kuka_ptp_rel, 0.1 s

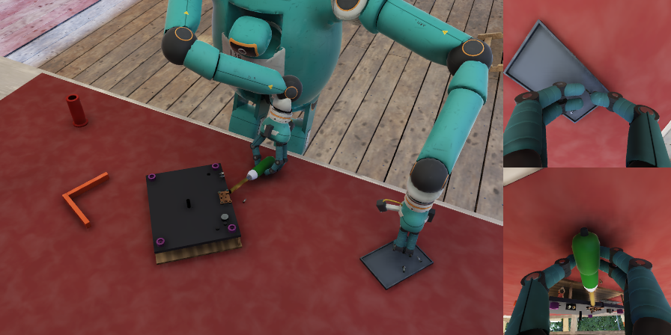R joints 93 -1 -97 93 57 -86 44, 316 129 24, 39 -10 -91, 23 97 0, 25, tips 0 -21 145, 12 21 146, -12 21 147. L joints 43 84 -56 81 -89 65 -165, 408 541 26, -1 0 -100, -99 -15 1, 8, tips 0 13 129, 12 -12 131, -12 -12 131. Torso joints 475. Base. Camera 1147 494 918, -64 -31 -70, -44 90 1

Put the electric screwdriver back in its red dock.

R: PTP_REL {A1 -0.08, A2 0.09, A3 0.10, A4 -0.01, A5 0.12, A6 -0.12, A7 0.18}
R: GRIP(10.5)
L: GRIP(8.6)
